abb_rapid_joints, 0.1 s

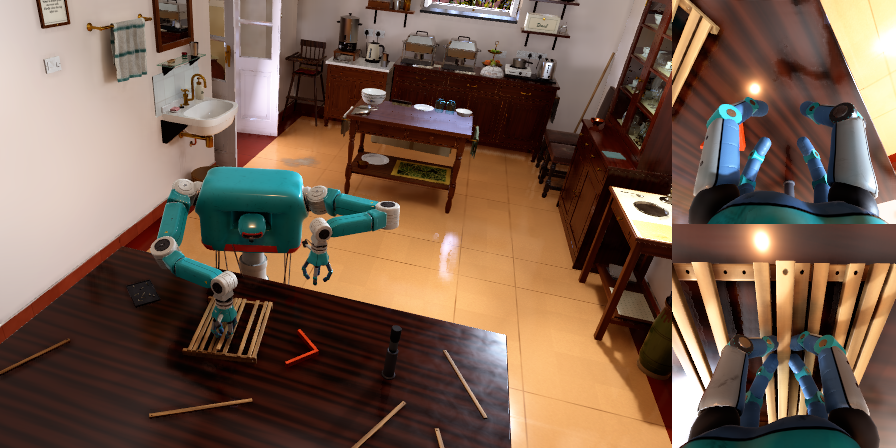R joints 73 18 -60 67 65 -92 -160, 539 -56 803, 6 -1 -100, -79 -61 -4, 16, tips 0 -15 122, 15 0 121, 0 14 122, -15 0 122. L joints 76 77 -64 131 -83 88 -119, 353 270 929, 0 -1 -100, -99 17 0, 50, tips 0 32 123, 32 0 123, 0 -32 123, -31 0 123. Torso joints 380. Base. Camera 1946 164 2069, -87 9 -49, 5 100 8
T_ROB_R: MoveAbsJ [73.3,18.3,-60.4,66.5,65.3,-91.6,-159.7], vmax, fine, tool0;
T_ROB_R: g_MoveTo 16.4;
T_ROB_R: Set_thumb [0.0,-15.4,122.5];
T_ROB_R: Set_index [15.4,0.0,121.5];
T_ROB_R: Set_middle [0.0,14.4,121.8];
T_ROB_R: Set_ring [-15.4,0.0,122.4];
T_ROB_L: MoveAbsJ [76.1,77.5,-63.5,131.1,-82.6,87.7,-119.3], vmax, fine, tool0;
T_ROB_L: g_MoveTo 50.1;
T_ROB_L: Set_thumb [0.0,32.0,122.9];
T_ROB_L: Set_index [31.6,0.0,123.3];
T_ROB_L: Set_middle [0.0,-31.5,122.8];
T_ROB_L: Set_ring [-31.4,0.0,122.9];
Set_torso [379.6];
Set_base [0.0,0.0,0.0];

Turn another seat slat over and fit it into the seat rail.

T_ROB_R: MoveAbsJ [73.3,18.5,-60.4,66.3,65.3,-91.5,-160.1], vmax, fine, tool0;
T_ROB_R: g_MoveTo 0.5;
T_ROB_R: Set_thumb [0.0,-13.1,121.4];
T_ROB_R: Set_index [11.4,0.0,120.5];
T_ROB_R: Set_middle [-1.0,10.5,119.6];
T_ROB_R: Set_ring [-10.4,0.0,120.4];
T_ROB_L: MoveAbsJ [76.0,77.5,-63.5,131.1,-82.7,87.7,-119.3], vmax, fine, tool0;
T_ROB_L: g_MoveTo 50.2;
T_ROB_L: Set_thumb [0.0,32.1,122.9];
T_ROB_L: Set_index [32.1,0.0,123.3];
T_ROB_L: Set_middle [0.0,-31.6,122.7];
T_ROB_L: Set_ring [-31.5,0.0,122.9];
